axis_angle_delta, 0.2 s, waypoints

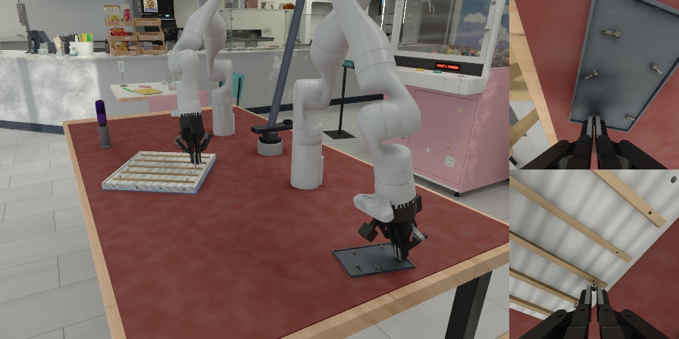R 344 99 64, 0 21 -98, -100 0 0, 6. L 119 774 30, -29 0 -96, 2 -100 0, 2. Camera 730 1251 489, -44 -82 -36, -88 47 0

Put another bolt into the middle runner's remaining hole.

right position: 0.1 0.0 -0.2; rotation: -0.21 0.97 0.13 0.1; gripper: 0.0
left position: 0.0 0.0 -0.1; gripper: 0.0
